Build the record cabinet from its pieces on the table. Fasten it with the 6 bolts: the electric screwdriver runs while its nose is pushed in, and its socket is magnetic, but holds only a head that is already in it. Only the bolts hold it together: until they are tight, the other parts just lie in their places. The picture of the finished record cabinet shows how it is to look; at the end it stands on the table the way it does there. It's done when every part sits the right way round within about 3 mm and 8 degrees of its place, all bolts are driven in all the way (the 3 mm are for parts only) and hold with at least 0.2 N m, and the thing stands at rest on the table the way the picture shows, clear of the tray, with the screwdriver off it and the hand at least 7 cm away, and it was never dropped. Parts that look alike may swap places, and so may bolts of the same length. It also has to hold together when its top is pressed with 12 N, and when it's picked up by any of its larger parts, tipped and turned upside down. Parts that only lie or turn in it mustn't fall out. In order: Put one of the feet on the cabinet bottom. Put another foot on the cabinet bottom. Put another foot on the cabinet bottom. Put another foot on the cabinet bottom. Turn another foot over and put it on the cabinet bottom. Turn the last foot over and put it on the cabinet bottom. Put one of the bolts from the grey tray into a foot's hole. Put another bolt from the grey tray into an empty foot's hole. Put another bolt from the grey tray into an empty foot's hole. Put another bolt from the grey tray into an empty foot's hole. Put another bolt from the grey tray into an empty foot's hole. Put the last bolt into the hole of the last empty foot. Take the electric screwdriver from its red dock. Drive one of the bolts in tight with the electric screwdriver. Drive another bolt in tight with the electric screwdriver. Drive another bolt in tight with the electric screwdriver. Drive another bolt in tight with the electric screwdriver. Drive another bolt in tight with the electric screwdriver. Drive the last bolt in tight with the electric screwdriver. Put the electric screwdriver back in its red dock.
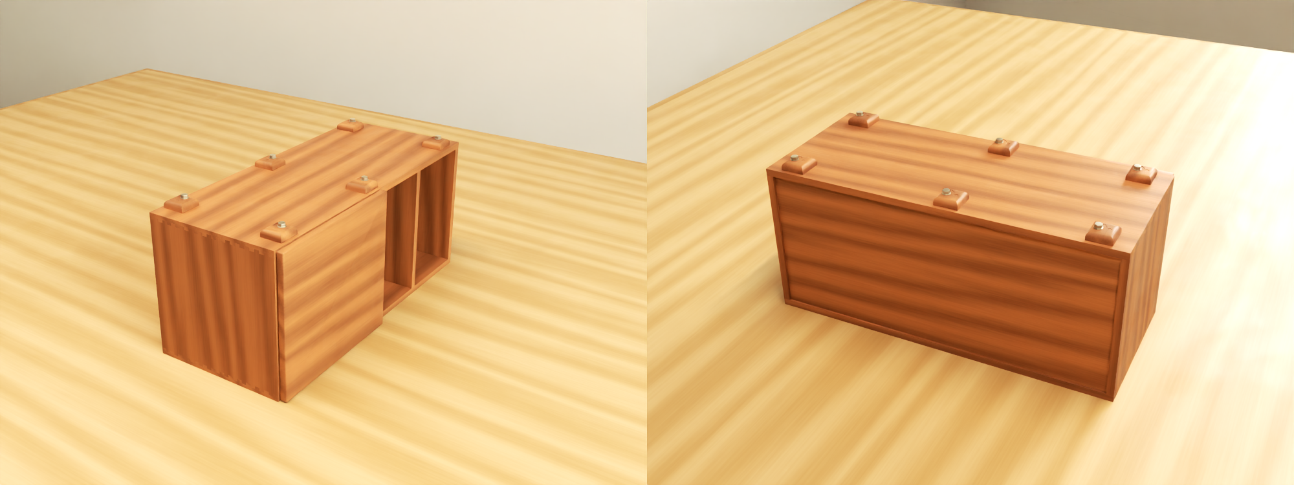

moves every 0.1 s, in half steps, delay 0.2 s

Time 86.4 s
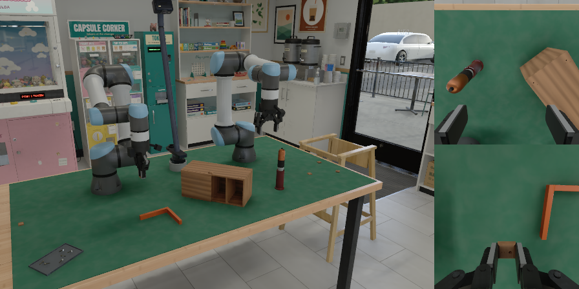C519 R422649592499600499560499420020 L558610621500600500415499448086

R590482557502468499500
R590484557501468497500
R591486559501468497500
R586490555503470498500
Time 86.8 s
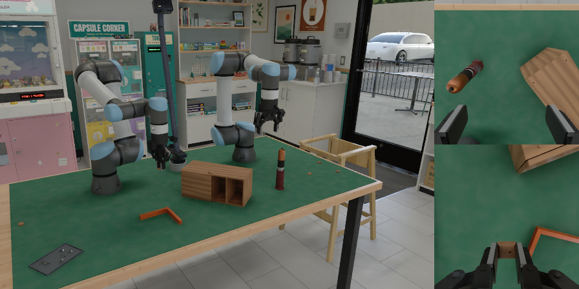C519 R440644604499600499578500437020 L558610621500600500415500448086

R579496550503474498500
R565502541503478498500
R551510533501480497500
R535518521501486497500
